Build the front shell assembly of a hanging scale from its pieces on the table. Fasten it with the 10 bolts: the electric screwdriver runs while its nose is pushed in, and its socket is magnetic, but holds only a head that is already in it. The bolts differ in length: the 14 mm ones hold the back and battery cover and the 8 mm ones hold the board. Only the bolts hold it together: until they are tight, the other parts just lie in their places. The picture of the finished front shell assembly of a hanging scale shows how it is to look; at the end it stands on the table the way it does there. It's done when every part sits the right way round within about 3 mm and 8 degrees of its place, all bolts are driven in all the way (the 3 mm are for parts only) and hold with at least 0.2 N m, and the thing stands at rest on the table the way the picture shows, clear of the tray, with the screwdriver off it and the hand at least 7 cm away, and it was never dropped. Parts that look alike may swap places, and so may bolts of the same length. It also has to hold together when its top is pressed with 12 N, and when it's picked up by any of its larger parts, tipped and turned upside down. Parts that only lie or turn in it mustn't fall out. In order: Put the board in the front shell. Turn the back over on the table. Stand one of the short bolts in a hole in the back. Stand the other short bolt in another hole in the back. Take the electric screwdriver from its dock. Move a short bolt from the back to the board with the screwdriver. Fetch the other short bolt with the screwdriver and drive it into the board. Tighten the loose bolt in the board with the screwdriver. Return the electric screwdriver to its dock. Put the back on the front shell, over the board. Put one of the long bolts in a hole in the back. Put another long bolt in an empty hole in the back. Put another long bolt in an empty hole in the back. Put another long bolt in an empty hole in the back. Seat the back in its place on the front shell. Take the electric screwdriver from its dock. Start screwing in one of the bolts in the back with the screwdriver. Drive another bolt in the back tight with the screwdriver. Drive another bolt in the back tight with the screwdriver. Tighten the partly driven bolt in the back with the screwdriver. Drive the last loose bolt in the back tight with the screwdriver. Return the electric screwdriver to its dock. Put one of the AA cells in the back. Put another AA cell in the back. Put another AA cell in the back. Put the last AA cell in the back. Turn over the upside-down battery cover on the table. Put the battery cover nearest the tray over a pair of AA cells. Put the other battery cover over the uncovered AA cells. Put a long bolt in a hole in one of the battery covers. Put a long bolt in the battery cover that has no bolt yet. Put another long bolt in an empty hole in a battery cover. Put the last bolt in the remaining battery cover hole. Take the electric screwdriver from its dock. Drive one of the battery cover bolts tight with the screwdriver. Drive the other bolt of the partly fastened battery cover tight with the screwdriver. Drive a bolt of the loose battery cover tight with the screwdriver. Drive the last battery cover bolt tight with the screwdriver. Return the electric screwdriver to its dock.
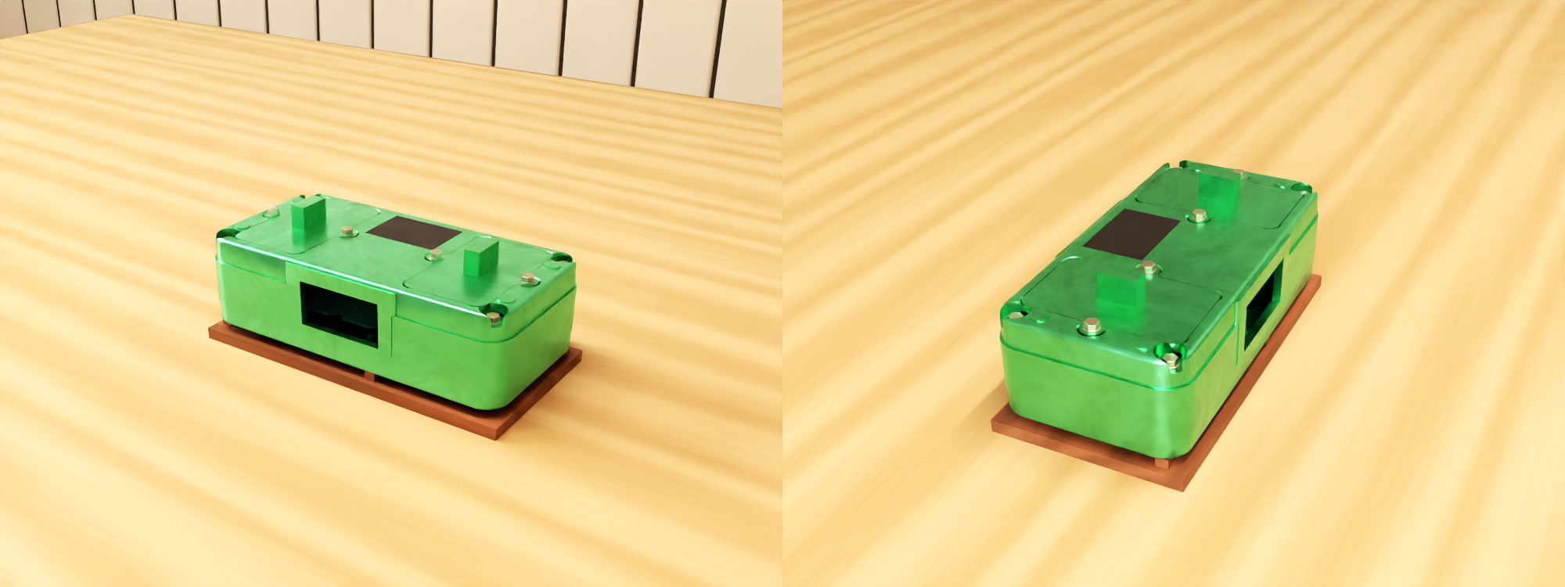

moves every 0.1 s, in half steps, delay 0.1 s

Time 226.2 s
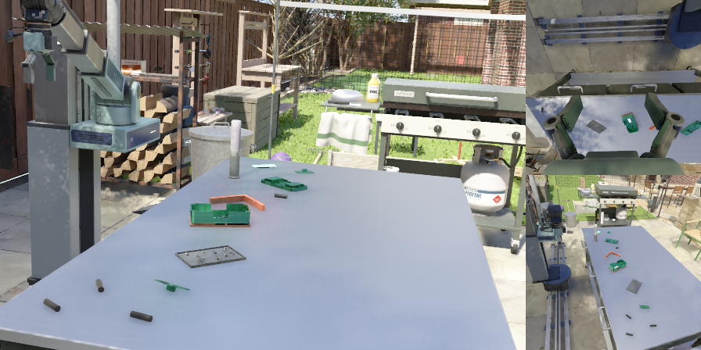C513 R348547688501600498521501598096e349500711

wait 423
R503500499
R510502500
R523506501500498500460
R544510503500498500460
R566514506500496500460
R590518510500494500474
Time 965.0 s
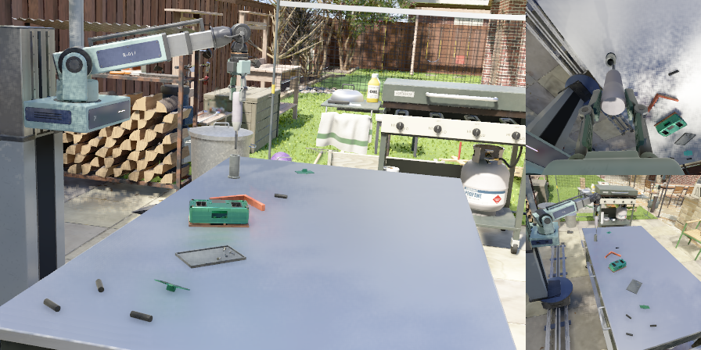C513 R478564827500600499576499435037e455513823

R512488382501482498500
R512492371501482498500
R511494365500480500500
R512496364500480500500
R511498365500480500500
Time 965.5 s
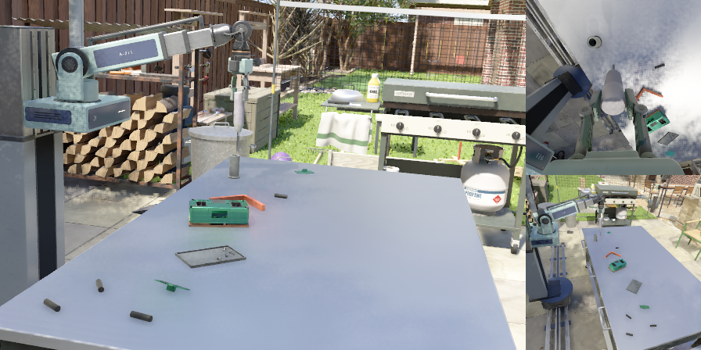C513 R481562803500600500583499444037e457511803

R511500365498480499500
R511500365498480499500
R513500366498480499500
R513500366500480500500
R513502366500480500500
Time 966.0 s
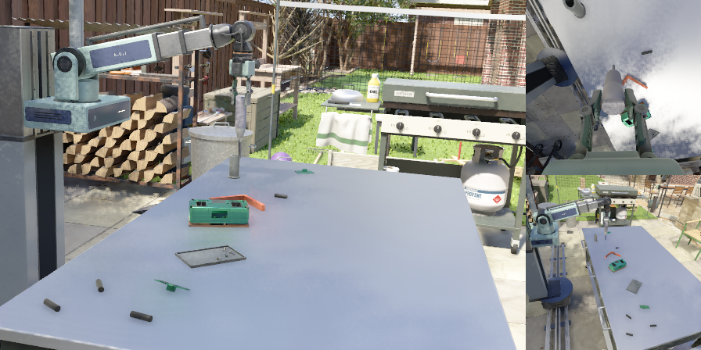C513 R484563775501600499590499457037e460511779

R511504365500480500500
R512504364500480500500
R512506364500480500500
R512506364500480500500
R512506364500480500500
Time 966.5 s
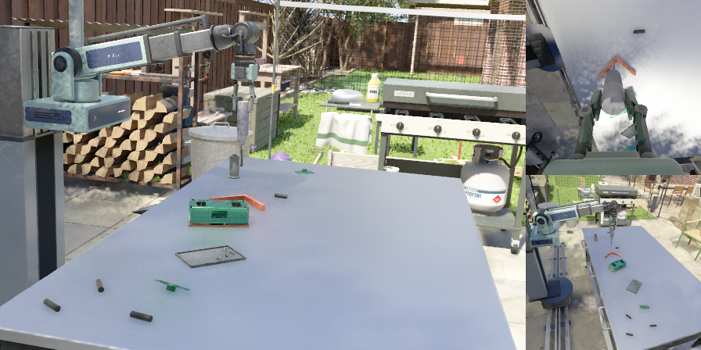C513 R487564746501600500596499471037e464512755

R514506365498480499500
R514506365498480499500
R515510368500482500500
R511512372500482500500
R510516381500484500500
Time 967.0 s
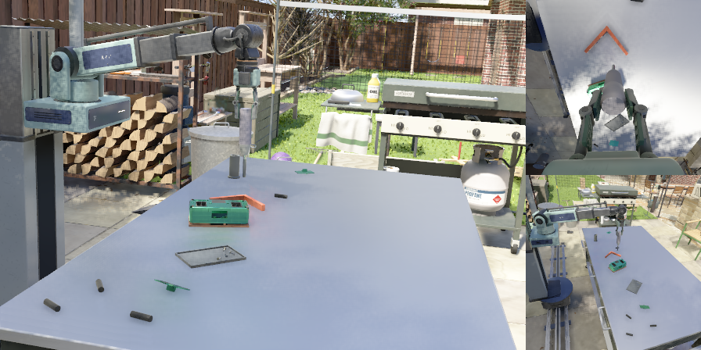C513 R490566718501600499599498485037e469513729

R508518399500484500500
R506522420500488500500
R505526446
R502528468498496499500
R500524486
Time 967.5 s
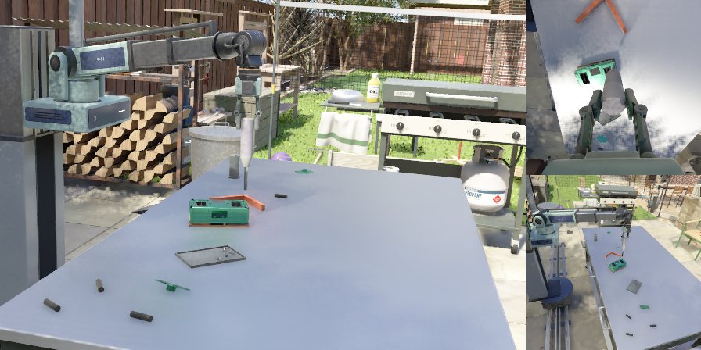C513 R492571697501600500600499495037e472517711

R499518494
R500512500
R500508500
hold
hold
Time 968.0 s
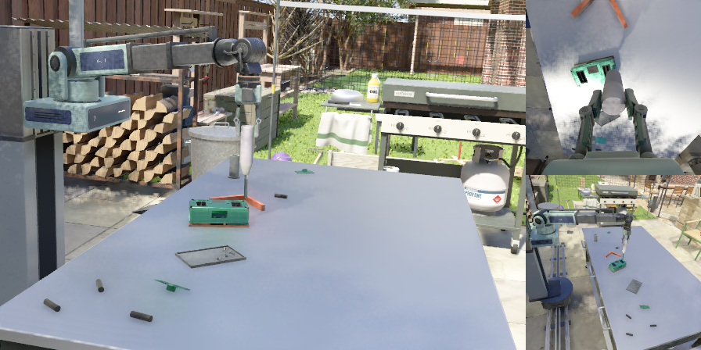C513 R492575695502600499600498496037e472521709

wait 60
R502498501501500503500
R506498506499500504500
R512500511497500508500
R519500515498500511500
R523502516495500514500
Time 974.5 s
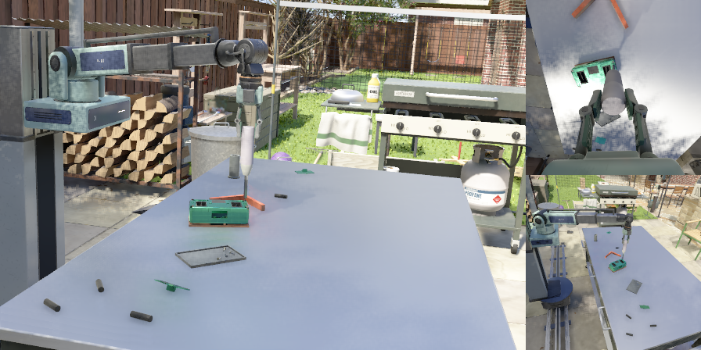C513 R493576696499600499600500496037e474521710

R523502516498500513500
R520500516497500512500
R515500513499500509500
R510500509498500506500
R507500504499500504500
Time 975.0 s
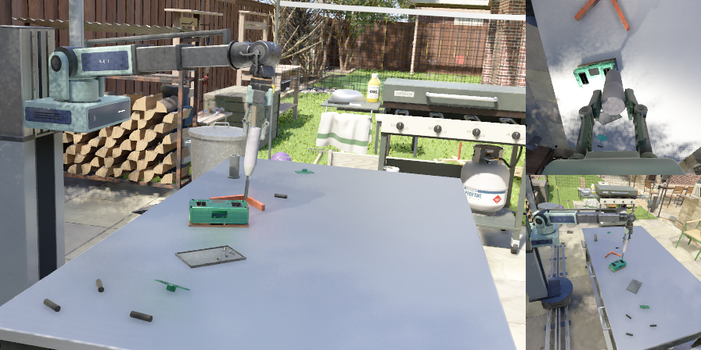C513 R498577699491599497599509495037e482522714

R505498503
hold
hold
hold
hold
hold
